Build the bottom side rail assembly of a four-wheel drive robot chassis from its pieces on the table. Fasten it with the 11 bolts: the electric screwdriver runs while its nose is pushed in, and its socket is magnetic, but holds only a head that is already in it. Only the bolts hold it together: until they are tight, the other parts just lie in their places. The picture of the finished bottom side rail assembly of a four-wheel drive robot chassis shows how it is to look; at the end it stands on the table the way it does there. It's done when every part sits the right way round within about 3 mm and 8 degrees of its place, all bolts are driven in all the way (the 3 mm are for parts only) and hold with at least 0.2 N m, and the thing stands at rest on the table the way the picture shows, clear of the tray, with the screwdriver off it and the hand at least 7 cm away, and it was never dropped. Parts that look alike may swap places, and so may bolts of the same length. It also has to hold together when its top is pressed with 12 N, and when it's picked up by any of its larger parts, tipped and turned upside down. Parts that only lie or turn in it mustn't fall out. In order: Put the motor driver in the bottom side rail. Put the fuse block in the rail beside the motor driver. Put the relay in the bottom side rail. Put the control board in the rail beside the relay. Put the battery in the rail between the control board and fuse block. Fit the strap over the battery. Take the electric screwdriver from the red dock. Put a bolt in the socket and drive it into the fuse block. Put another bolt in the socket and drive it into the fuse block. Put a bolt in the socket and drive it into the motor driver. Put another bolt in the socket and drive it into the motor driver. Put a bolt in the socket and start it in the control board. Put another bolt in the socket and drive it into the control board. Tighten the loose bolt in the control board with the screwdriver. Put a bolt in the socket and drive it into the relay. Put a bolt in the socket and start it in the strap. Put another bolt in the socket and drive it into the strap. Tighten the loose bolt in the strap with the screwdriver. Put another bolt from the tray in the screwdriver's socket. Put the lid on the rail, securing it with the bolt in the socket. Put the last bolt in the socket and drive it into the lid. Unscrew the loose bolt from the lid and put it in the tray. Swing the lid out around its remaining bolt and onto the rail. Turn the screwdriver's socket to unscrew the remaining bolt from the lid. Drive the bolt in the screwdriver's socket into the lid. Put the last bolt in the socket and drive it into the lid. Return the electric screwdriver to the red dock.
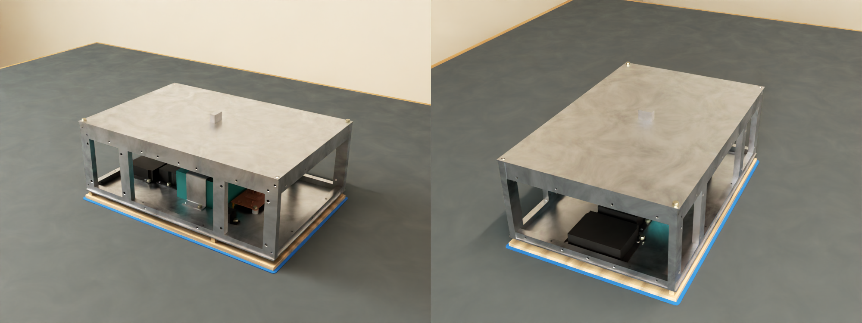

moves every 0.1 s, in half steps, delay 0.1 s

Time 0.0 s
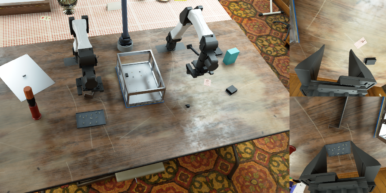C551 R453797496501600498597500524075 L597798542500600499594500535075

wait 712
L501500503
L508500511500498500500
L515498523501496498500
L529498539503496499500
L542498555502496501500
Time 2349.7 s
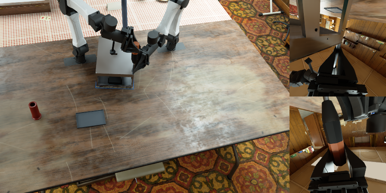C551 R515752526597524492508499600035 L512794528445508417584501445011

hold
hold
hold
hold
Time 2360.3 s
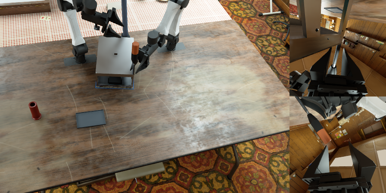C551 R491739542595528489522461589062 L512794528445508417584501445034

R490522506540514505500
R491522504540512505500
R491524504540512505503
R492524503540512505500
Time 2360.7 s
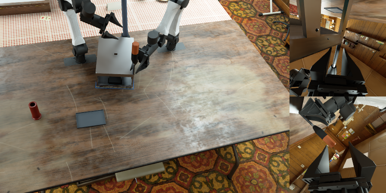C551 R489742543593533488531440574062 L512794528445508417584501445034

R495524502540514505497
R496520498540514505500
R496518498540514505500
R497518496540512505497
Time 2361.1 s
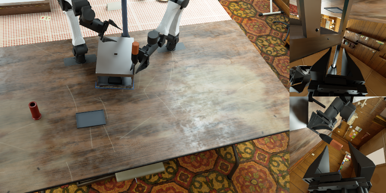C551 R487747543591539489538425553061 L512794528445508417584501445034

R496516498540512505500
R497516496540512505497
R499514497539512506500
R500514496539514506497
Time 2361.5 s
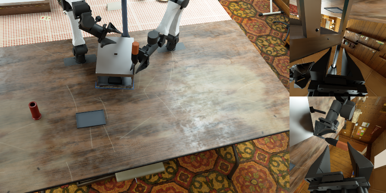C551 R487750542589544493544415529055 L512794528445508417584501445034

R502514496539514506500
R503514495540514505497
R503514495540512505500
R502514492539512506497
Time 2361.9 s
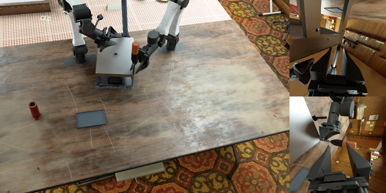C551 R487752541587549497549413502049 L512794528445508417584501445034

R502514492539512506500
R503512490539512506497
R505510489539514506500
R506510487541514507497
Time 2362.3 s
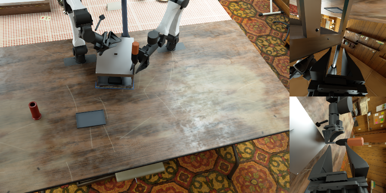C551 R487755539585552503551418476043 L512794528445508417584501445034

R507512486541512507500
R507512486539512506497
R507512486538512508500
R507510486538512508497
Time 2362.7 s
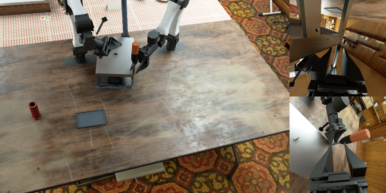C551 R489757537583554510552430452037 L512794528445508417584501445034

R510512485540512509500
R511514483540514509497
R512518481538514510500
R513520482538512510497
